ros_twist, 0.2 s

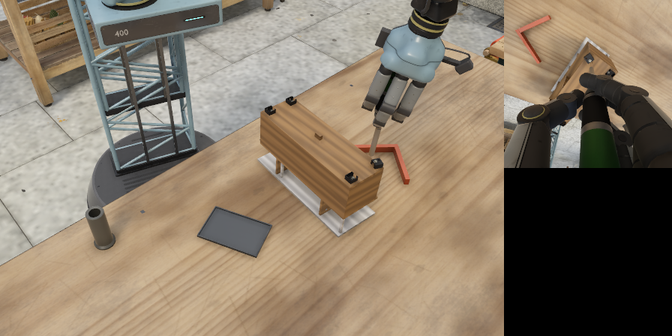R 800 338 1071, -12 -15 -98, 72 -70 2, 24, tips 0 -16 176, 30 -4 174, 0 31 179, -30 -4 174. Base. Camera 1377 -184 1638, -65 28 -71, 39 92 0

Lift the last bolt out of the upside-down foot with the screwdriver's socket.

twist: {linear: {x: 0.019, y: 0.034, z: -0.010}, angular: {x: 0.02, y: -0.04, z: 0.01}}
gripper: {position: 0.009}
thumb: {thumb_x: 0.000, thumb_y: 0.000, thumb_z: 0.000}
index: {index_x: 0.000, index_y: 0.000, index_z: 0.000}
middle: {middle_x: 0.000, middle_y: 0.000, middle_z: 0.000}
ring: {ring_x: 0.000, ring_y: 0.000, ring_z: 0.000}
cmd_vel: {linear: {x: 0.000, y: 0.000}, angular: {z: 0.00}}
